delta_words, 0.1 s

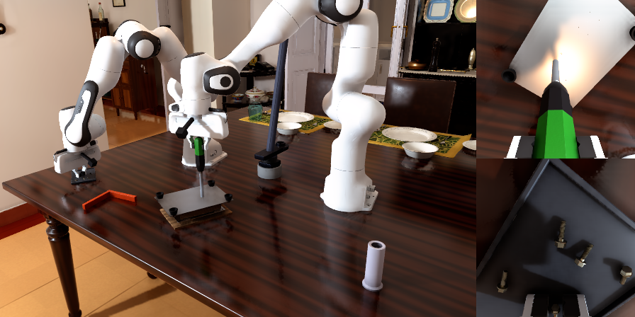R -679 616 1532, 0 100 0, -54 0 -84, 10. L -134 393 1195, 0 100 -1, -90 0 43, 28. Camera 632, -1 35 94, 100 2 0

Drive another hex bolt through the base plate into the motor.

R left 2 away 1 open 11 L right 1 down 8 away 1 tipaway 0 close 28
